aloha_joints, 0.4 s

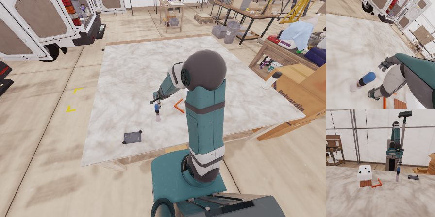R joints -12 21 125 -1 0, 539 113 262, -3 -1 -100, 98 20 -4, 70, tips 15 4 124, 24 89 125, 6 89 125. Torso joints 720. Base. Camera 13 161 903, 59 -10 -80, -17 -99 0
[-0.202, 0.368, 2.181, -0.020, -0.001, 0.73, 0.015, 0.004, 0.124, 0.024, 0.089, 0.125, 0.006, 0.089, 0.125, 0.720, 0.000, 0.000, 0.000]

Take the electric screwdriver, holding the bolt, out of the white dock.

[-0.210, 0.452, 2.089, 0.053, -0.051, 0.73, 0.015, 0.005, 0.124, 0.024, 0.088, 0.125, 0.006, 0.089, 0.125, 0.720, 0.000, 0.000, 0.000]
